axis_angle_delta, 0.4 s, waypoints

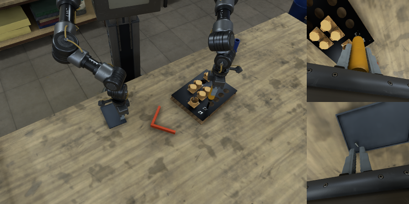R 568 -176 37, 0 1 -100, -99 -13 0, 10. L 659 266 193, 0 0 -100, 91 -42 0, 30. Base. Camera 1242 -256 1047, -56 21 -80, 31 95 3

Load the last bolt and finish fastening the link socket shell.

right position: -0.1 0.0 -2.0; rotation: -0.02 0.01 1.00 9.2
left position: 0.0 0.0 -0.3; rotation: -0.16 0.98 -0.07 0.2; gripper: 0.0
base: 0.0 0.0 0.0
